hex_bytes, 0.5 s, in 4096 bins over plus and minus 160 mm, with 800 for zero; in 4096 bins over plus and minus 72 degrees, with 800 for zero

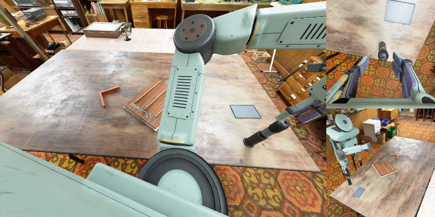R 412 291 188, -1 100 0, 99 1 13, 62. Base. Head 19 53. Camera 1293, 0 80 60, 100 0 0

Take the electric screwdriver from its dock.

7D283F8058008008007C3800800800800800
